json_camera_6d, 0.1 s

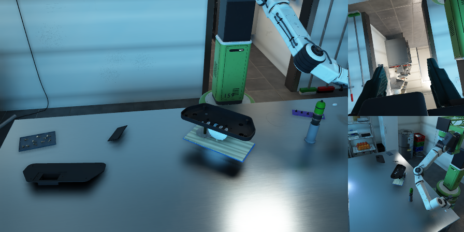R 838 -195 1528, -13 -6 99, -99 8 -13, 60. Base. Camera 844, 0 -84 -55
{"arm": {"position": [0.838, -0.195, 1.528], "rotation": [0.071, 0.995, 0.066, -0.989, 0.079, -0.126], "gripper": 0.060}, "base": [0.000, 0.000, 0.000]}

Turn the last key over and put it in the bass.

{"arm": {"position": [0.837, -0.154, 1.552], "rotation": [0.071, 0.995, 0.064, -0.989, 0.079, -0.125], "gripper": 0.060}, "base": [0.000, 0.000, 0.000]}
